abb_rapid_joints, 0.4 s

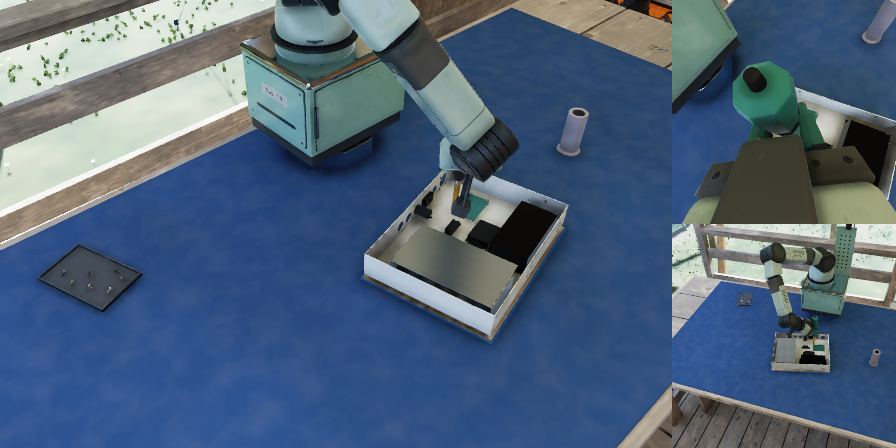R joints 39 62 41 108 -7 59 -134, 332 19 133, -53 53 -66, 71 71 0, 38. Camera 876 -760 830, -55 49 -68, 67 74 0
MoveAbsJ [39.4,62.1,40.5,108.3,-6.5,58.7,-133.6], vmax, fine, tool0;
g_MoveTo 38.4;

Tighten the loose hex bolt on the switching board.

MoveAbsJ [39.4,62.3,40.4,108.3,-6.6,58.4,-133.6], vmax, fine, tool0;
g_MoveTo 28.4;
